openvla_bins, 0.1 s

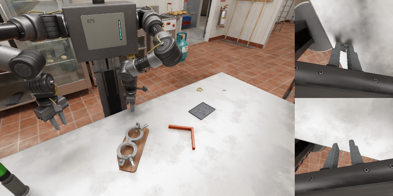R -380 116 678, 2 81 59, -46 53 -71, 25. L -94 65 979, 2 81 59, 0 59 -81, 16. Base. Camera 642, -2 -81 -59

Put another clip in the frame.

128 128 128 128 128 128 57 128 128 128 128 128 128 30 128 128 128
